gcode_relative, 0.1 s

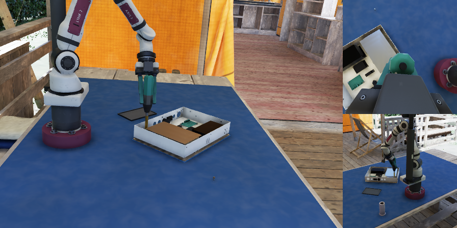R 286 13 159, 8 -46 -88, -98 -18 0, 34. Camera 283 -1167 557, 7 93 -35, 100 -5 8

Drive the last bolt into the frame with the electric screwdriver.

G91 G1 X0.0 Y0.0 Z0.0 A0.0 B0.0 C0.0 S0.3
